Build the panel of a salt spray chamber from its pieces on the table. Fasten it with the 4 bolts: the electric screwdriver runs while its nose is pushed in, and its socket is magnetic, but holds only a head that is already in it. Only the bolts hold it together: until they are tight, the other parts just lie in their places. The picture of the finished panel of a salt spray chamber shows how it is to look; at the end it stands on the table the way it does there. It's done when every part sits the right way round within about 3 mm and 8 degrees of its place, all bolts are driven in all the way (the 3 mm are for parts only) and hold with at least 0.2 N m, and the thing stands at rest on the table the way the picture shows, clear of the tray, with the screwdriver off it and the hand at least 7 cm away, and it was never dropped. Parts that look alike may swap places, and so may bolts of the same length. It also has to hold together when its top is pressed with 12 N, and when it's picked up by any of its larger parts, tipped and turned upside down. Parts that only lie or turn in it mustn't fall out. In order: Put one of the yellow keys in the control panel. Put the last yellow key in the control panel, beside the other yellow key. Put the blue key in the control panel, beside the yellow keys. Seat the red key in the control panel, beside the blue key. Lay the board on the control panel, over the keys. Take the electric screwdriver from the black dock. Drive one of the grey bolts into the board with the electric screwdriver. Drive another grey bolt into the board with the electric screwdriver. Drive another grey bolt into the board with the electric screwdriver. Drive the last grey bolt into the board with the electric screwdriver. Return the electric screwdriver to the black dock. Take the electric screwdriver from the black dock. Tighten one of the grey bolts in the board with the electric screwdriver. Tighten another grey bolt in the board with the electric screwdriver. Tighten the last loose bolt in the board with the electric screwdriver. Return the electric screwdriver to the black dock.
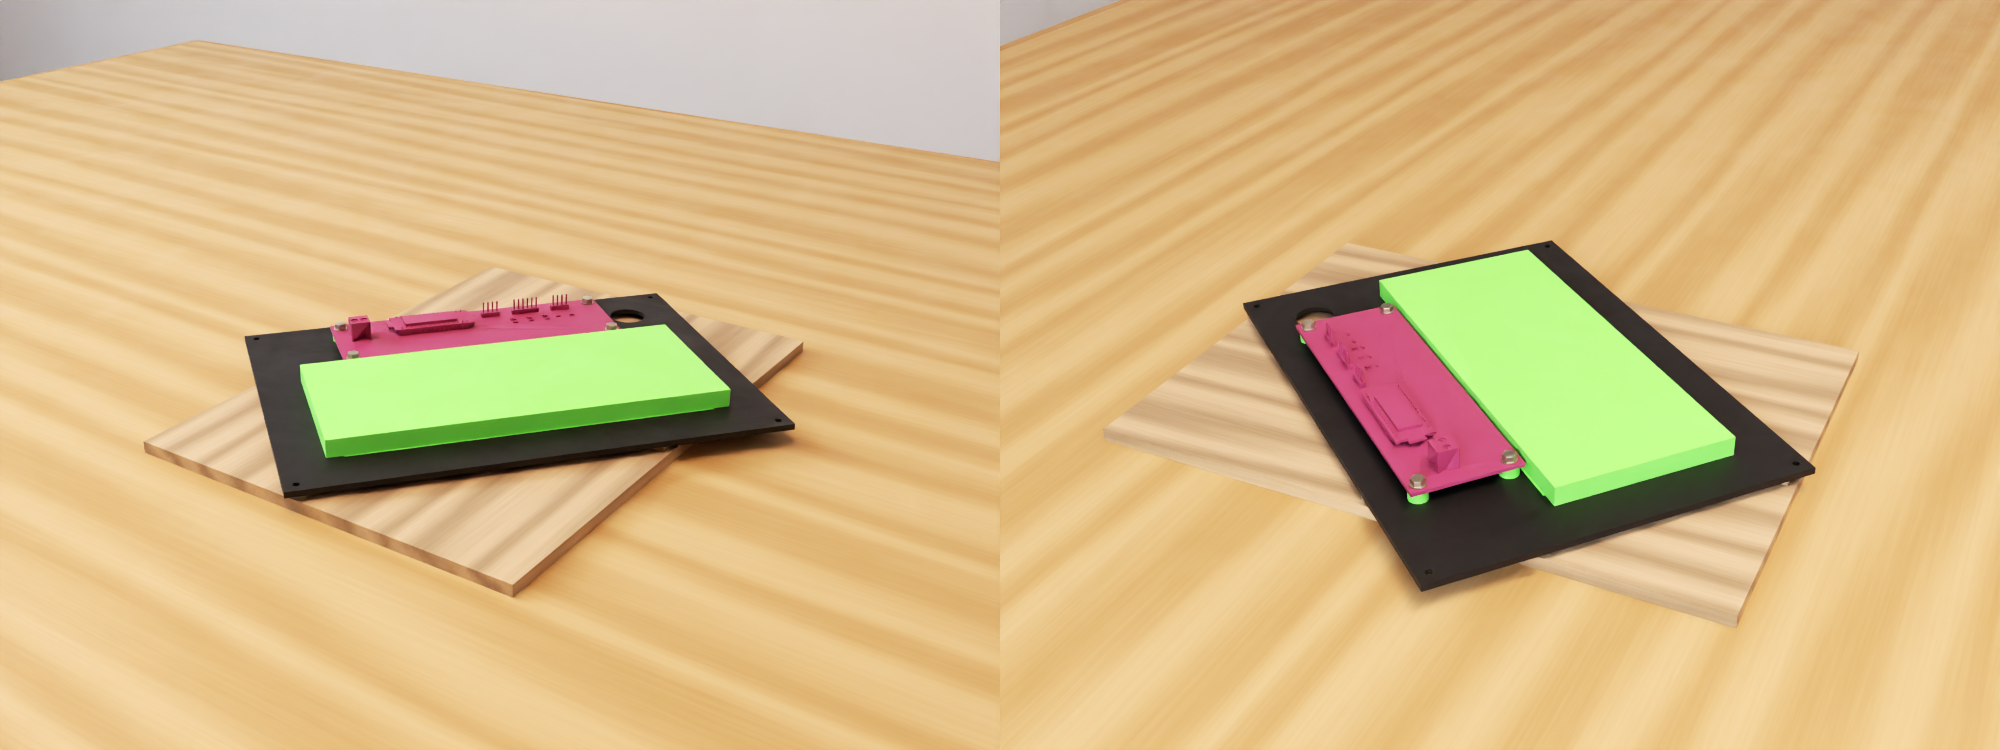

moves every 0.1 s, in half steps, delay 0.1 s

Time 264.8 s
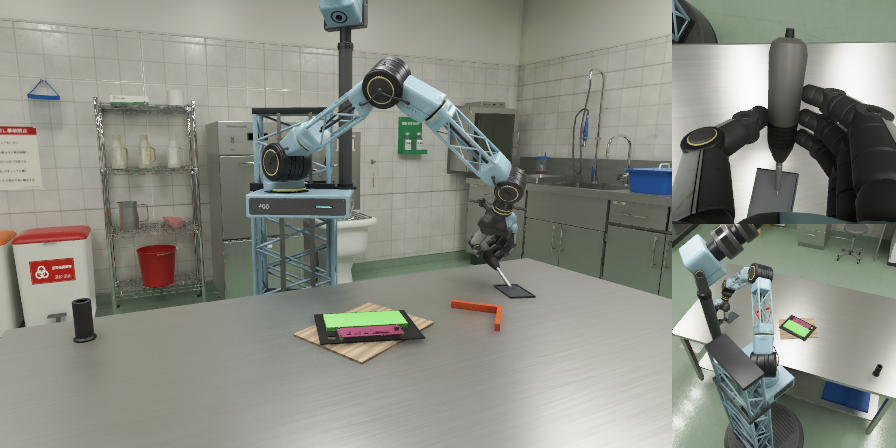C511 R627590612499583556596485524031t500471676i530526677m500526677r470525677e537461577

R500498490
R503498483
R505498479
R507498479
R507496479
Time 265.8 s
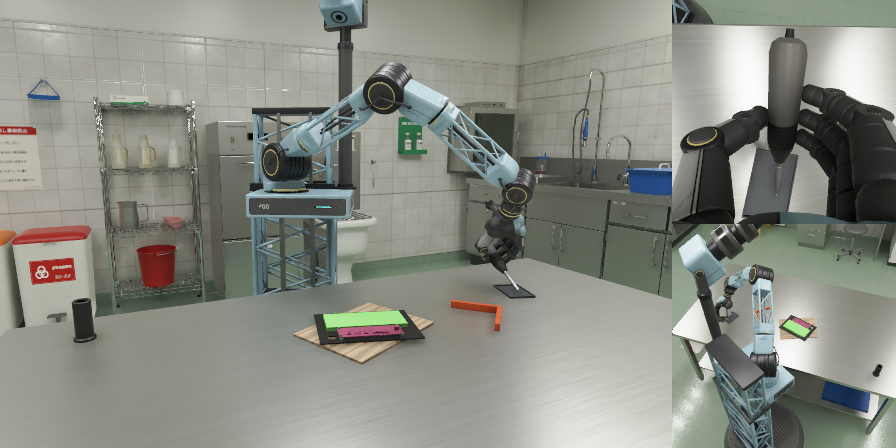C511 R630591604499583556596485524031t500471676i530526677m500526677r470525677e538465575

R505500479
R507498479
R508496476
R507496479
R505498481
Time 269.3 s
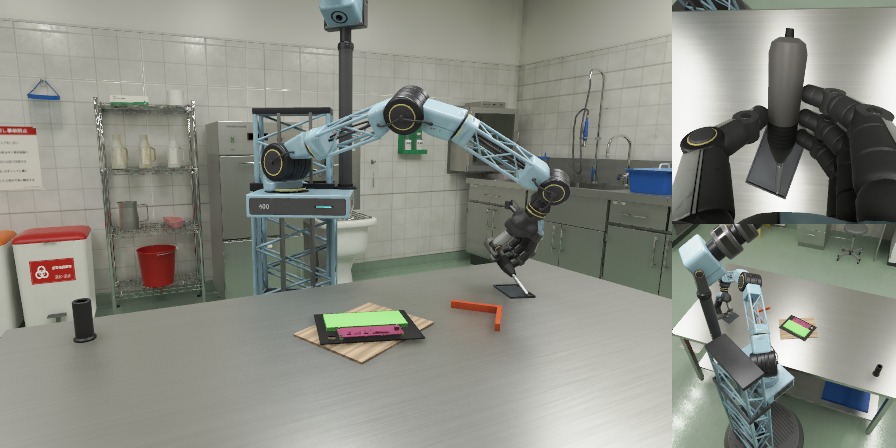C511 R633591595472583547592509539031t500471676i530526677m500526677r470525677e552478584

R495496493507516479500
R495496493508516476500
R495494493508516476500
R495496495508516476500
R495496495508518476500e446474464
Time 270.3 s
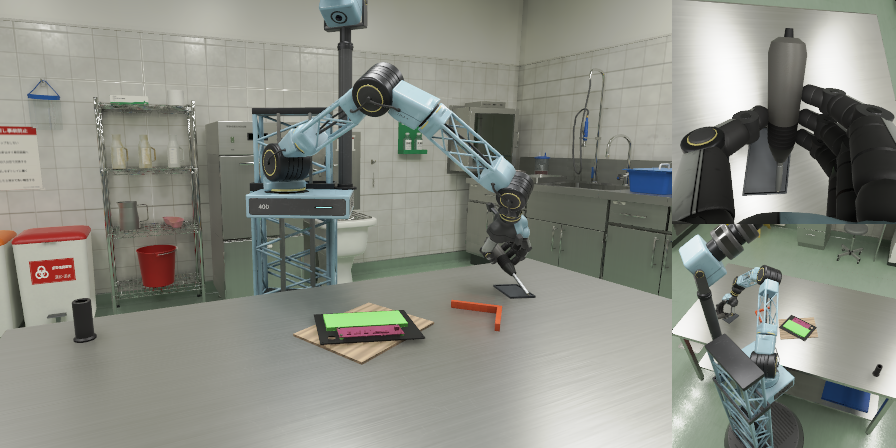C511 R632590594515579560595471514031t500471676i530526677m500526677r470525677e530467566

R500498498
hold
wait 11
R498496498
R492486501498496500500
R480474501494490501500
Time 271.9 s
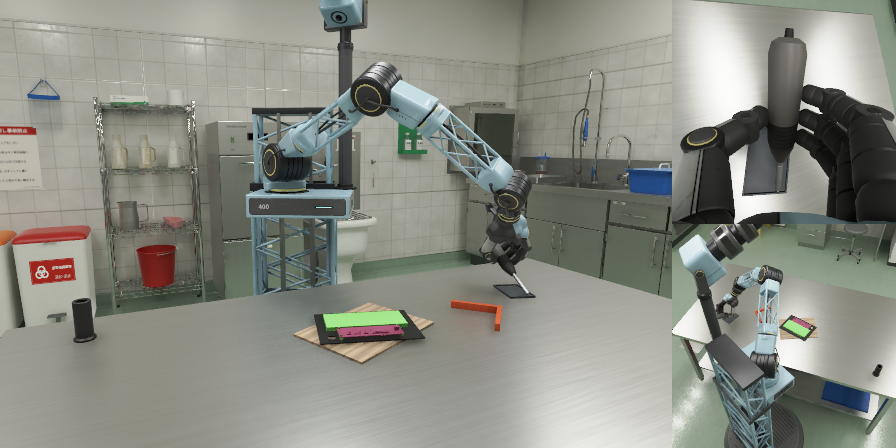C511 R632590594516579560594470514031t500471676i530526677m500526677r470525677e529466566

R459474484487476506500
R437488463482460511500
R425496447478450516500
R418498444478448516500
R416490443479446518500
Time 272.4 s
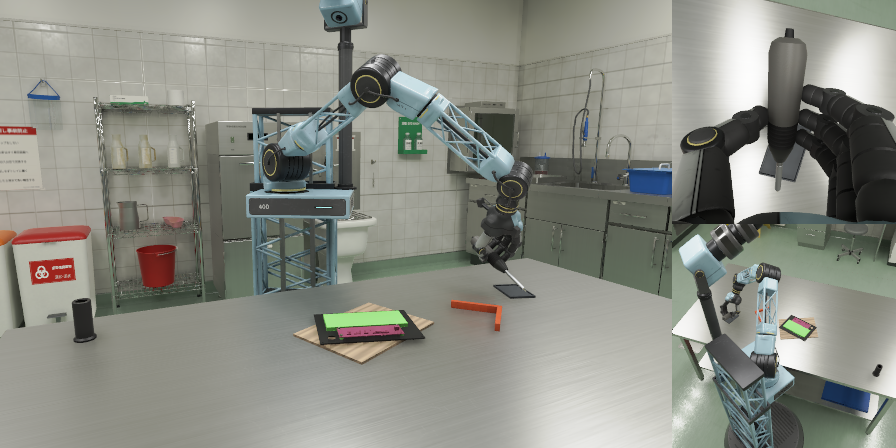C511 R620587587497586551589479541031t500471676i530526677m500526677r470525677e529460570

R417486438479446520500
R421484438479446522500
R423482439481446523500
R425478437482448525500
R427478435484448525500
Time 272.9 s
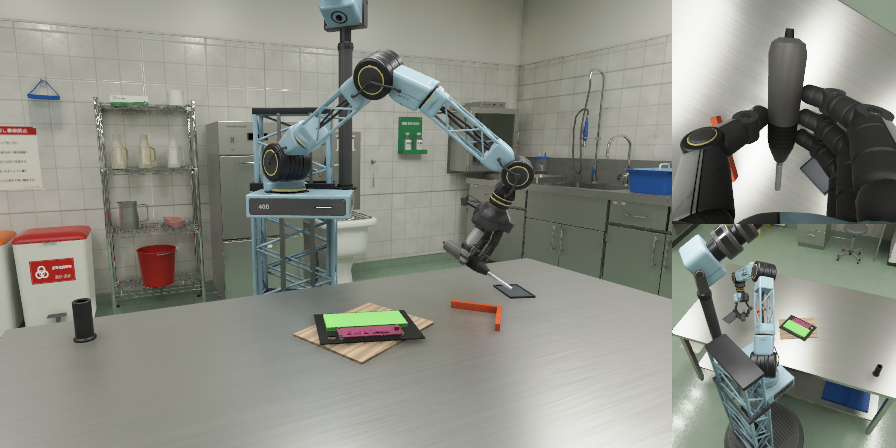C511 R598584570464590526561502580031t500471676i530526677m500526677r470525677e531455576

R428474433484448527500
R428470431484448529500
R432468430484448529500
R432468430485448531500
R434468430485448531500
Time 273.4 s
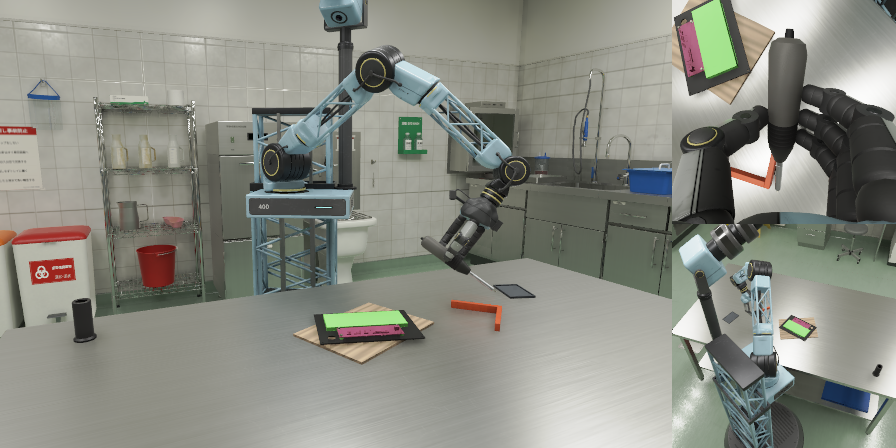C511 R580578554442581495521521596031t500471676i530526677m500526677r470525677e533450582

R436468431485448533500
R440470431487450534500
R442472430485450535500
R442474430485450535500
R444476432485452535500
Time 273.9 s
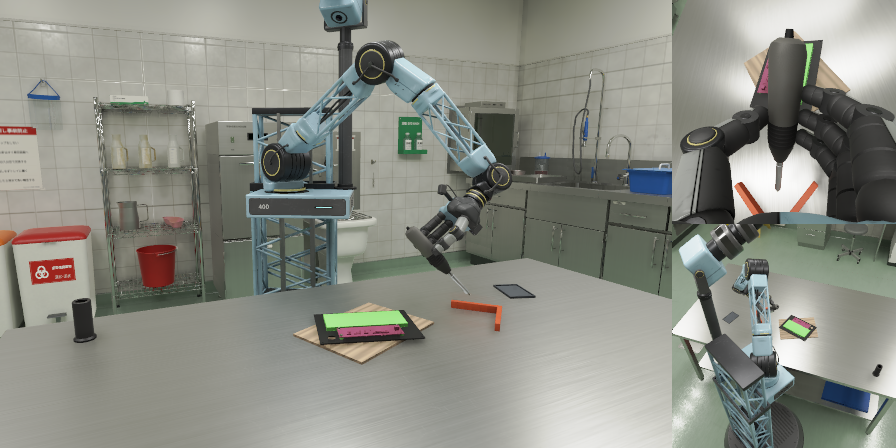C511 R562570532433558453465531588031t500471676i530526677m500526677r470525677e533445587

R446482432486452537500
R449486433484452537500
R453488437483454535500
R456490438483454535500
R458496440482454537500
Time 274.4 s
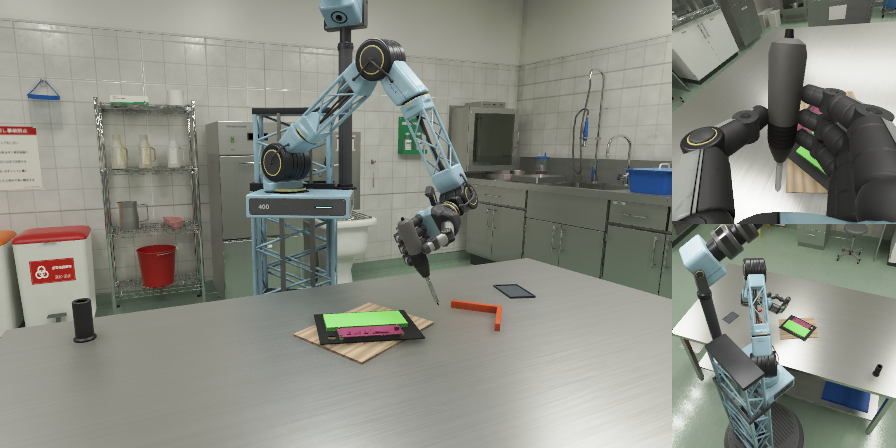C511 R549565513446530421424523560031t500471676i530526677m500526677r470525677e534443590

R460500440481454535500
R463504445481454533500
R464512451483458531500e516544471
R475522470487470522500
R486530486494486511500
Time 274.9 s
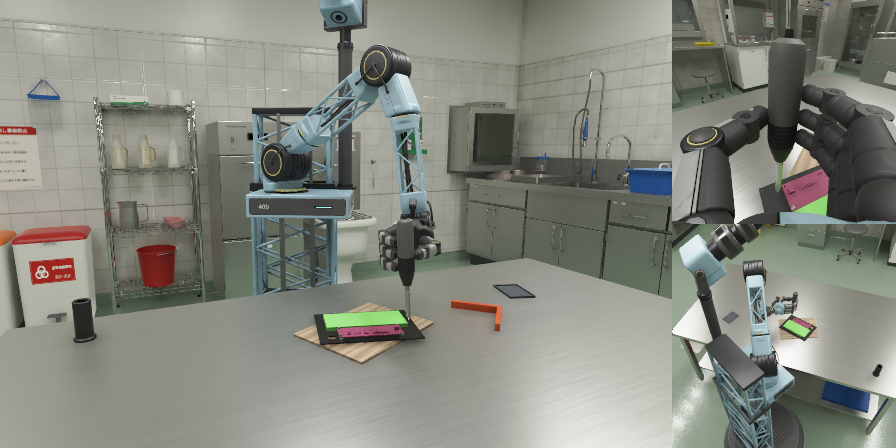C511 R541565498474506404404504526031t500471676i530526677m500526677r470525677e538450587

R496522499497494505500
hold
hold
hold
hold
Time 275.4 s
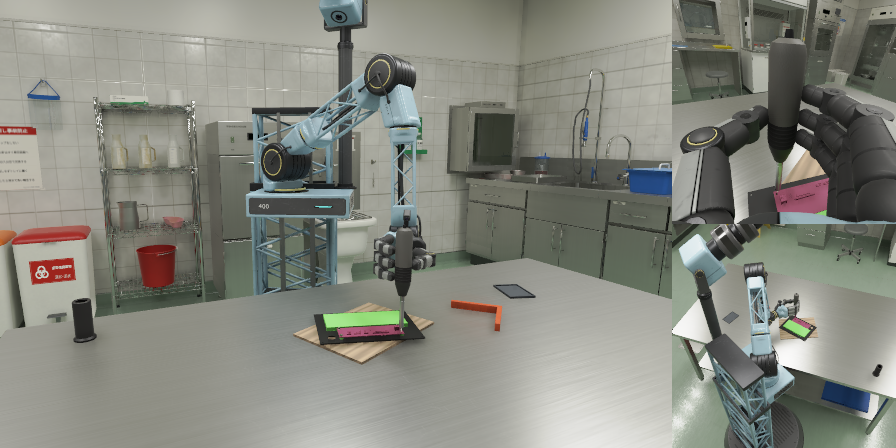C511 R538569495484499401401497516031t500471676i530526677m500526677r470525677e540456584

R498498500
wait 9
R500498500
R502502502
R505504503
hold
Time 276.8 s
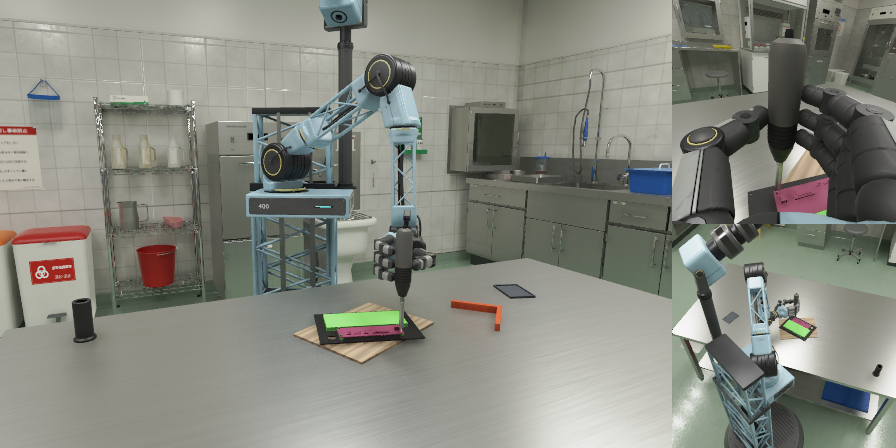C511 R539570495484499401401497516031t500471676i530526677m500526677r470525677e540456584

Ri500486496
hold
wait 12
R498500500
R498502500
hold
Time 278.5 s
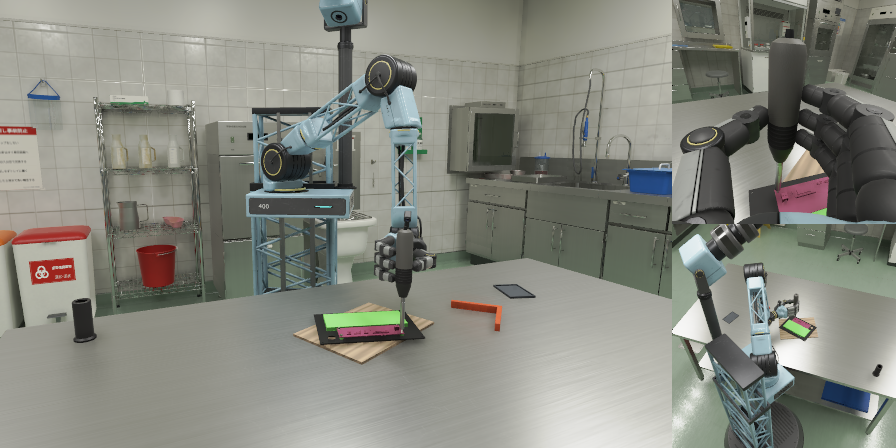C511 R539571496484499401401497516031t500471676i530526677m500526677r470525677e541457584

R500500500
hold
hold
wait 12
R498502500
R500504500
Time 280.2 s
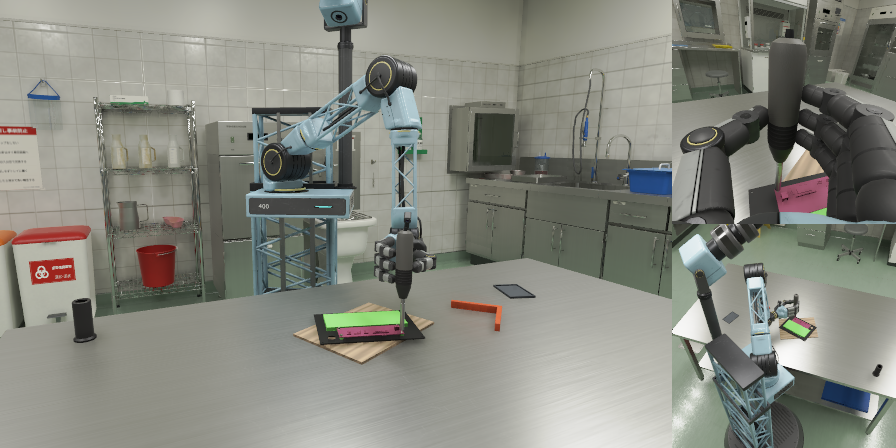C511 R539571496484499401401497516031t500471676i530526677m500526677r470525677e541458584

R500504500
hold
hold
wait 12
R500502500
R498504500
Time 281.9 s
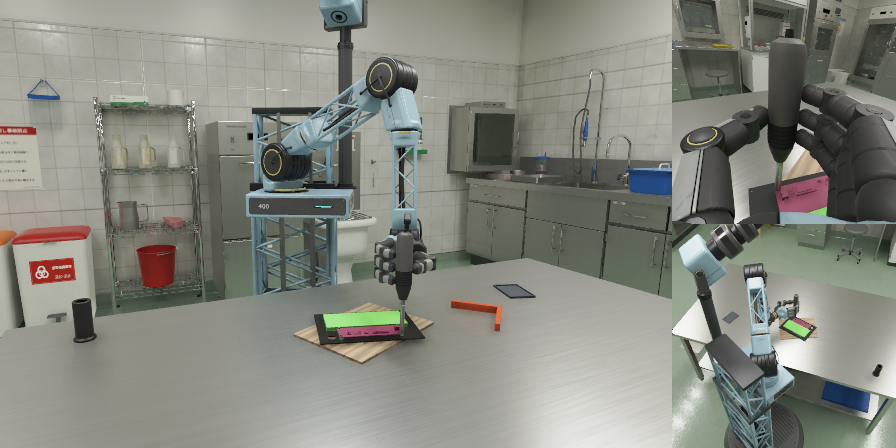C511 R539572496484499401401497516031t500471676i530526677m500526677r470525677e541458583

R498506500
R500508500
R500508500r500484495
hold
hold
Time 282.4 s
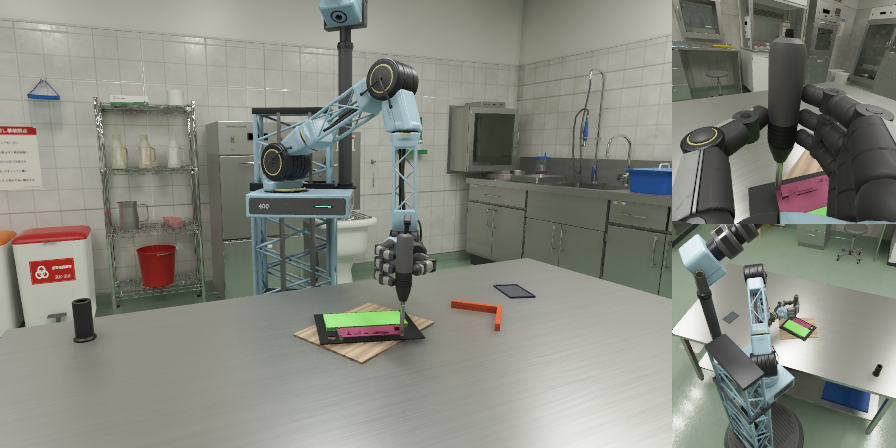C511 R539573496484499401401497516031t500471676i530526677m500526677r470525677e542460583

hold
hold
hold
R498506498
hold
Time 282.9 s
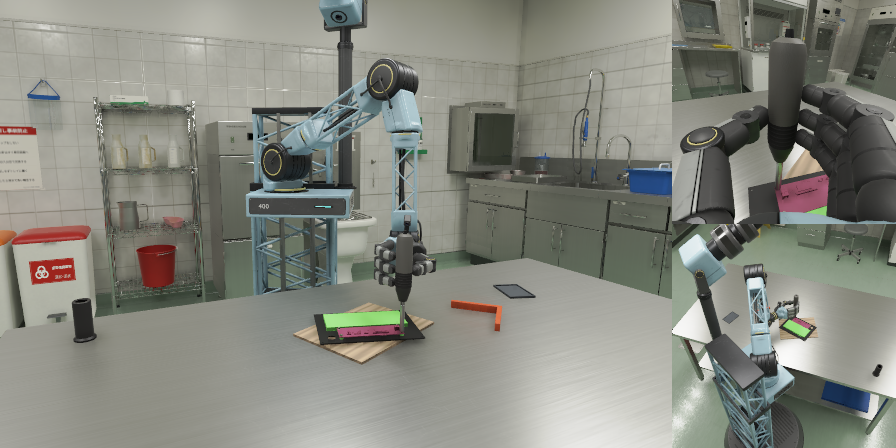C511 R539573496484499401401497516031t500471676i530526677m500526677r470525677e542460583

Ri500485495
hold
hold
hold
hold
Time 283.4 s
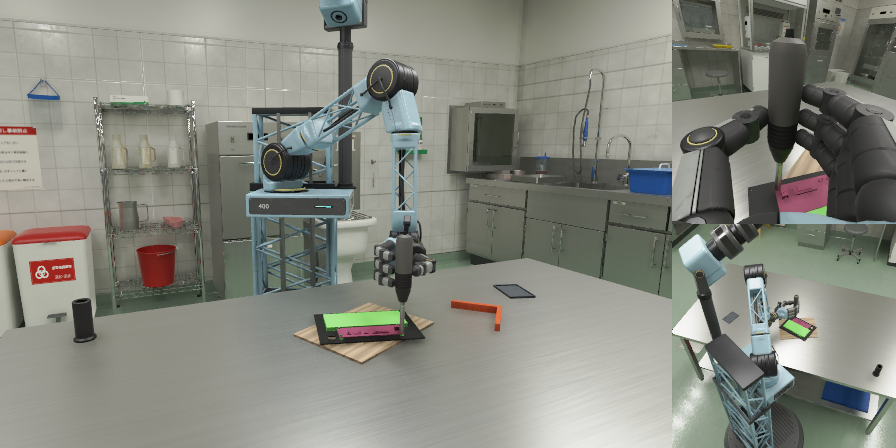C511 R539573495484499401401498516031t500471676i530526677m500526677r470525677e542460583

hold
hold
R500504502
R500502502
R500496500
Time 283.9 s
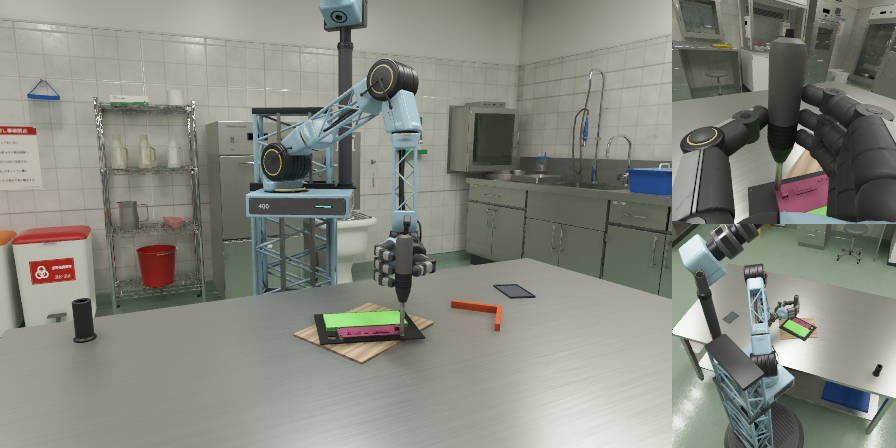C511 R539573495484499401401498516031t500471676i530526677m500526677r470525677e542460583

R498494500
R498496500
hold
hold
hold
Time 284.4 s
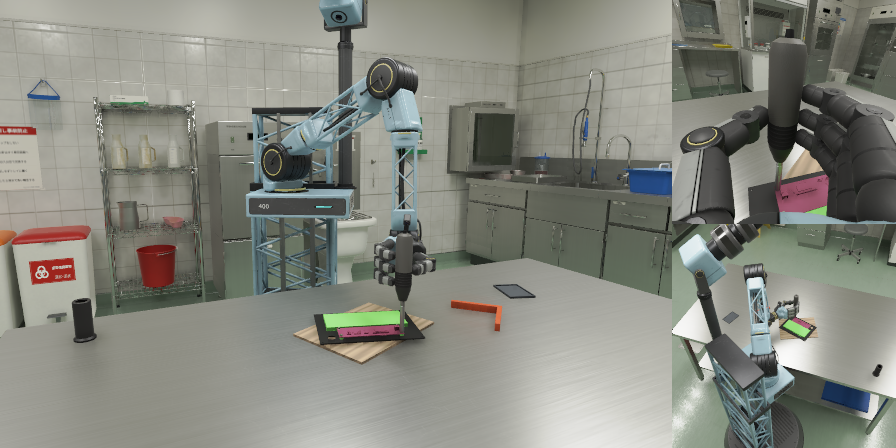C511 R539573496484499401401498516031t500471676i530526677m500526677r470525677e541459583

hold
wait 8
R500502500
R498508500
R498510500
hold
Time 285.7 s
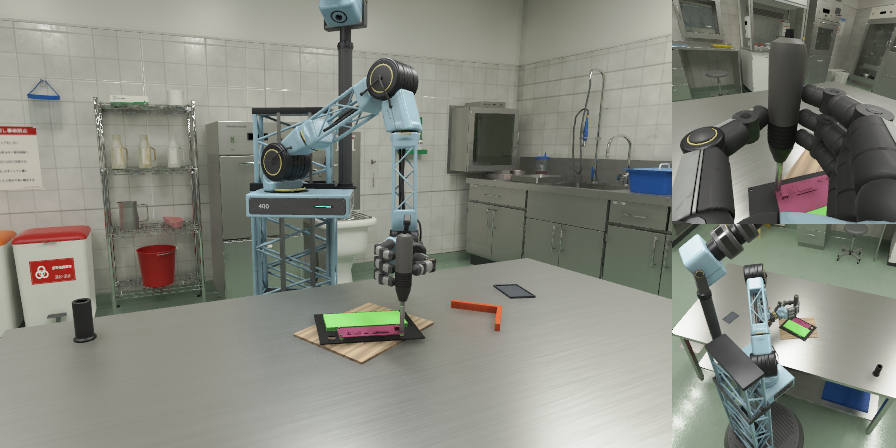C511 R539573495484499401401498516031t500471676i530526677m500526677r470525677e542460583

R500506500500500500500
hold
R500502500
R500496500
R500494500
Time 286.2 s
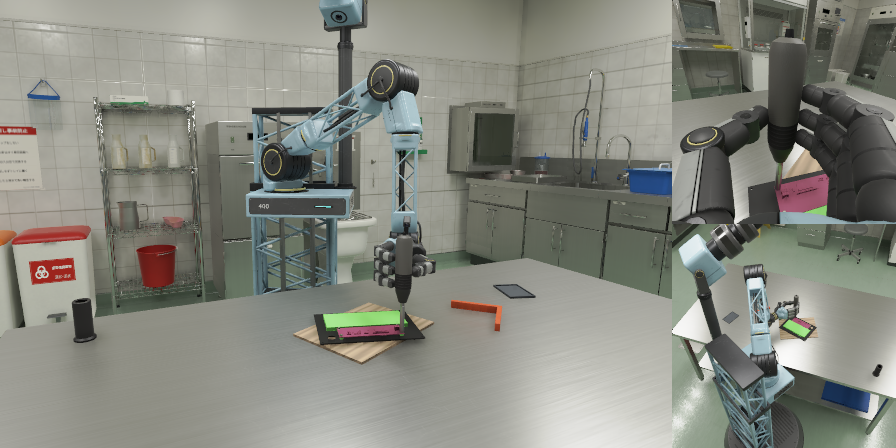C511 R539574496484499401401498516031t500471676i530526677m500526677r470525677e542460583

hold
hold
hold
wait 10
R493498493503500495500
R486496486510500488500
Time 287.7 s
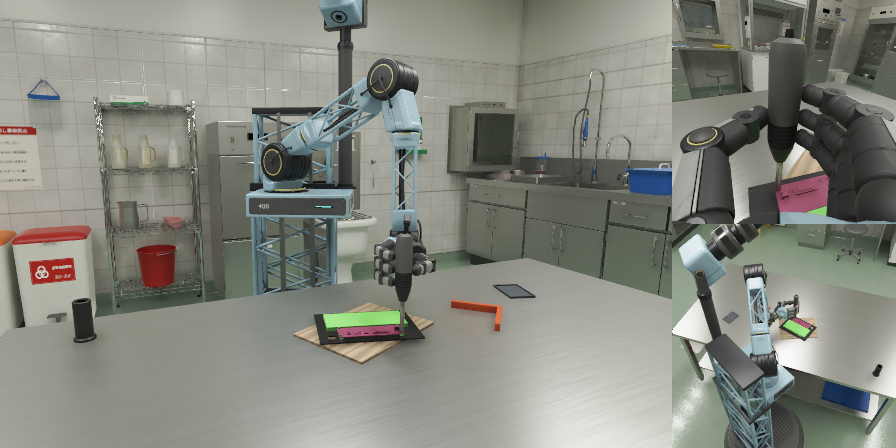C511 R539573496484499401401498516031t500471676i530526677m500526677r470525677e542459583

R476496478518500483500e447454482
R471496472523500478500
R468500467524500476500
R469502469524500476500
R471502472523500478500
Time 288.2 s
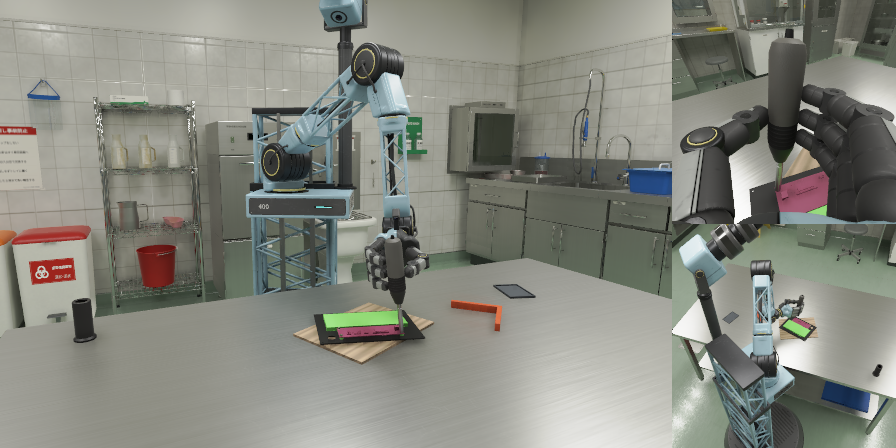C511 R533573489485518403402511517031t500471676i530526677m500526677r470525677e529448579

R474504474521500480500
R481496481514500486500
R488484490
R495474495
R495474493
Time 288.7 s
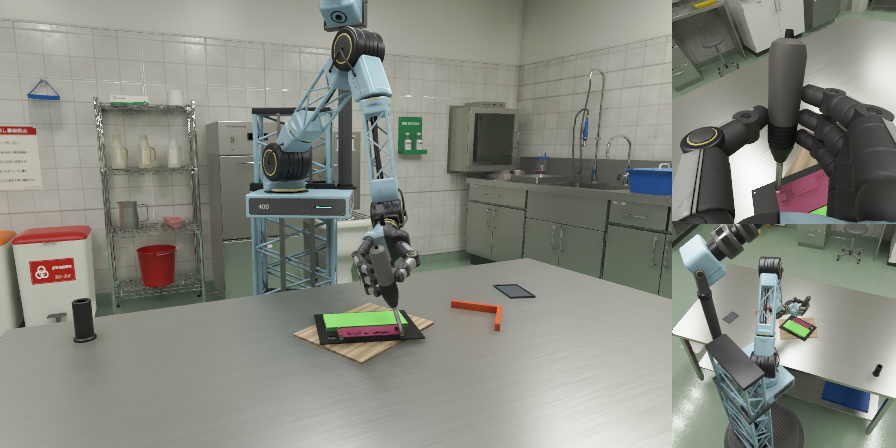C511 R527573484489534407404522520031t500471676i530526677m500526677r470525677e516439577

R493482493
hold
R500496502
hold
hold
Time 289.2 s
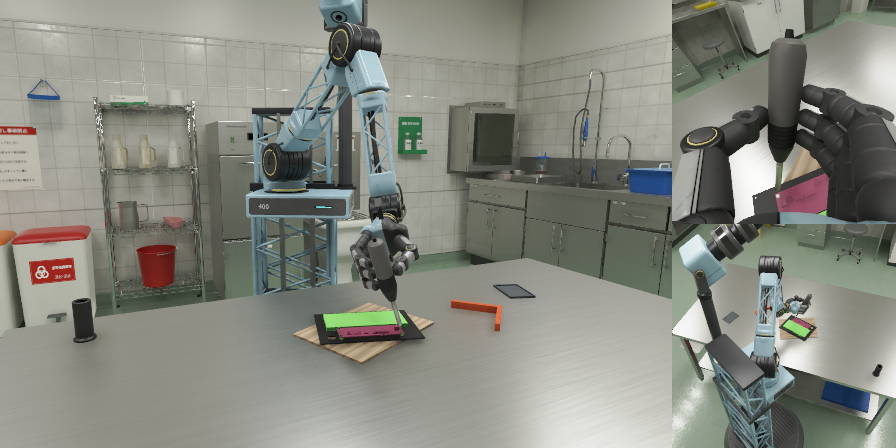C511 R527570483489534407404522520031t500471676i530526677m500526677r470525677e514437579

hold
hold
hold
hold
hold
hold
hold
hold
hold
Rt500529488
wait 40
R496496501
R486486498498502500500
R471476497496508501500
R444472493494516503500
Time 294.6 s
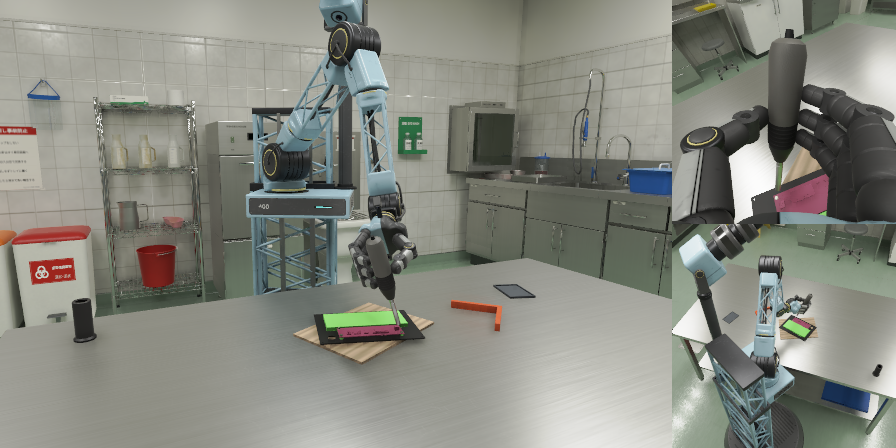C511 R525568482487533406405522520031t500471676i530526677m500526677r470525677e514436579

R419472489491522506500
R402472485489526508500
R398470486491528508500
R401470490491528508500e484500490
R402470494491530508500
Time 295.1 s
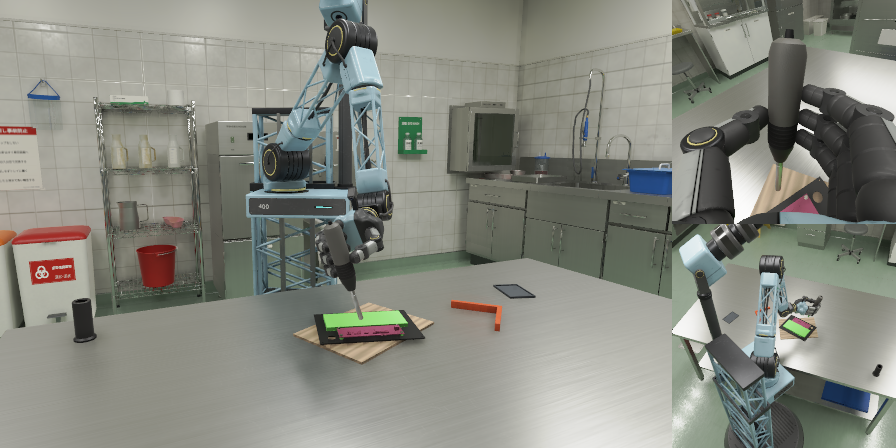C511 R502561479467525409410519538031t500471676i530526677m500526677r470525677e512435579

R398474494491530508500
R398476496491530509500
R394480499493530509500
R397482500495530509500
R395482501495530509500e480510477
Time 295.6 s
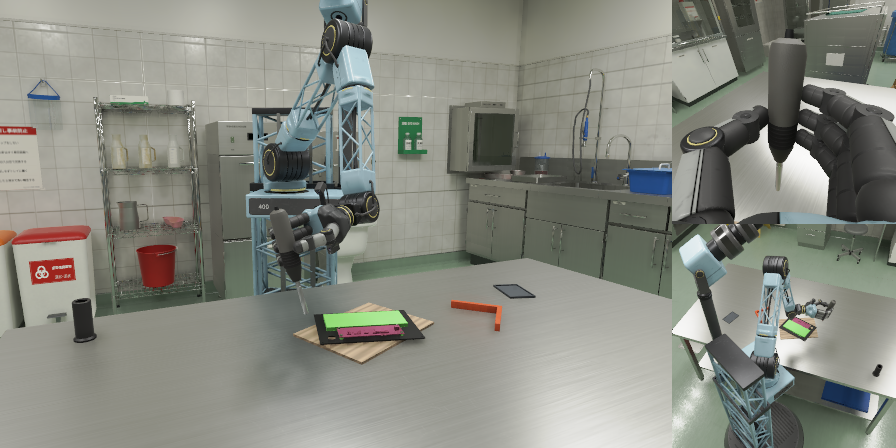C511 R477555478445517418420516558031t500471676i530526677m500526677r470525677e508436575

R397482502495530509500
R395484503495532509500
R395484505497532509500
R395486505499532506500
R394486507499530506500e467514471
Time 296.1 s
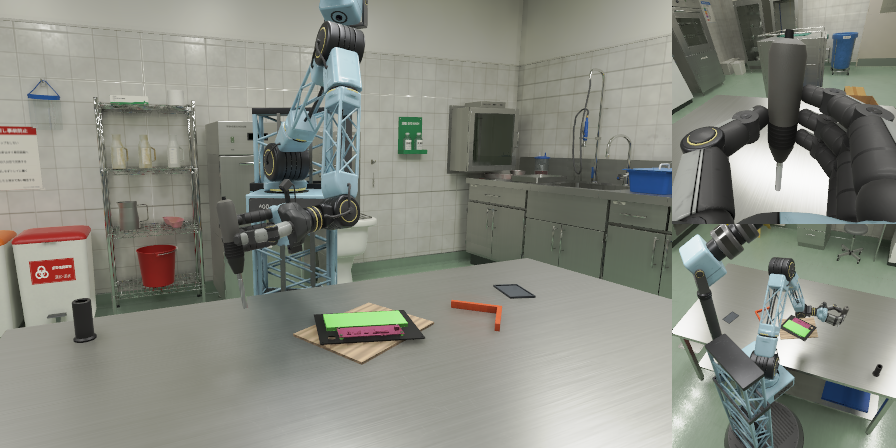C511 R446551479422509439440512579031t500472676i530526677m500526677r470525677e503439569

R394486511499530508500
R395488513499532508500
R397488513501532506500
R397490513503534506500
R395488515503534506500e454520469
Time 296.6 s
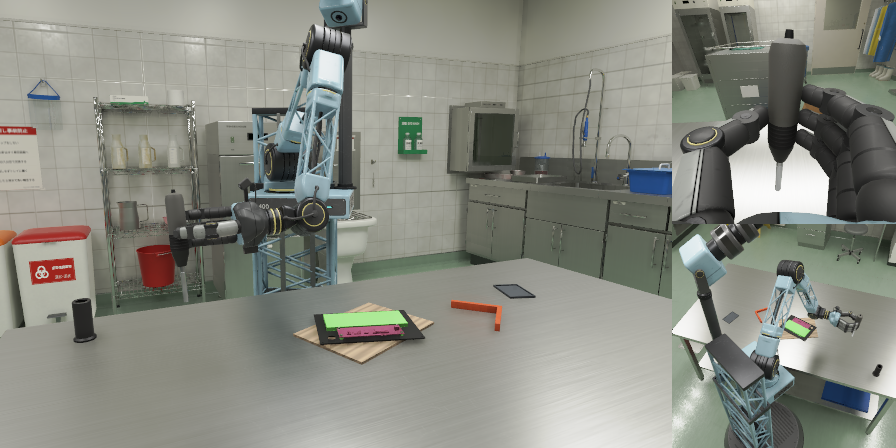C511 R418548482407504463464509593031t500472676i530526677m500526677r470525677e495443562

R397490515503532504500
R398492518503532504500
R398494520503534504500
R396494521505534503500
R394496521506534501500
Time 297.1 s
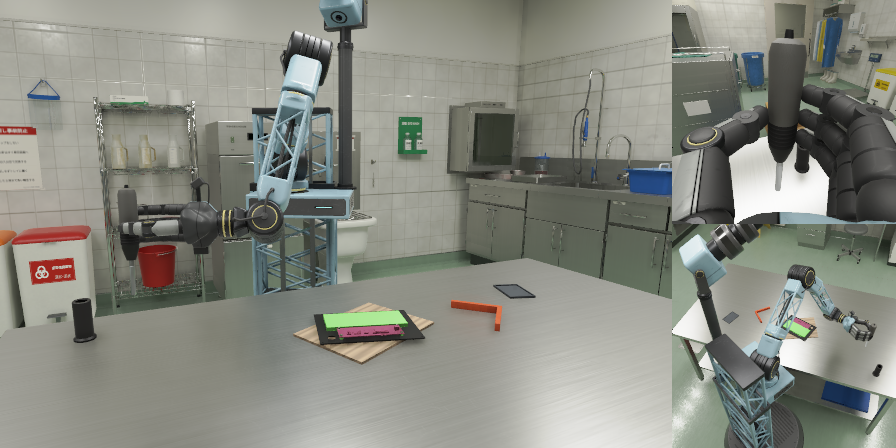C511 R390546487400501494494506600031t500472676i530526677m500526677r470525677e483449553

R394496521506534501500e432530468
R394496523506536501500
R395496525506534499500
R405500523504530499500
R438518518502520500500
